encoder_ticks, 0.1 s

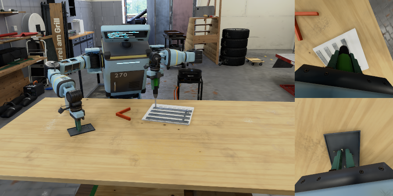R joints 123 57 -111 90 -89 71 100, 541 -382 15, 0 0 -100, -92 -38 0, 13. L joints 127 43 -86 133 99 -93 112, 362 150 169, 0 1 -100, -36 93 1, 33. Torso joints 354. Base. Camera 1881 -287 681, -91 23 -35, 25 97 -2
3449,2692,783,3071,1039,2852,3190,13,3494,2533,1070,3558,3178,987,3318,33,354,0,0,2048

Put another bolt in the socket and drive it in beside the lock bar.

3449,2691,783,3069,1040,2852,3190,13,3486,2536,1064,3562,3165,992,3317,0,354,0,0,2048
